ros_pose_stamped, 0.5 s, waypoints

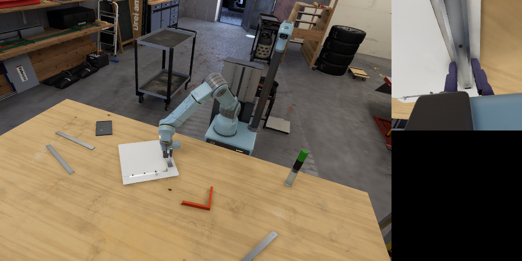R 489 -252 781, 0 0 -100, -62 79 0, 25. Base. Camera 1409 124 1691, -79 -19 -58, -32 94 12
pose: {position: {x: 0.4891, y: -0.2520, z: 0.7806}, orientation: {x: 0.325, y: -0.946, z: 0.000, w: 0.001}}
gripper: {position: 0.0252}
base: {forward: 0.0000, left: 0.0000, turn_left: 0.000}

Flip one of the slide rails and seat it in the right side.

pose: {position: {x: 0.4888, y: -0.2518, z: 0.7967}, orientation: {x: 0.325, y: -0.946, z: 0.001, w: 0.002}}
gripper: {position: 0.0000}
base: {forward: 0.0000, left: -0.0002, turn_left: 0.000}
